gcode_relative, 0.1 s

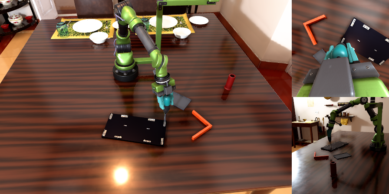R 455 193 163, 21 16 -97, 41 -91 -6, 40. Camera 1111 41 865, -71 6 -70, 9 100 0

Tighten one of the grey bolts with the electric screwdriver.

G91 G1 X-3.9 Y1.0 Z0.6 A-0.4 B-1.8 C0.0 S30.0
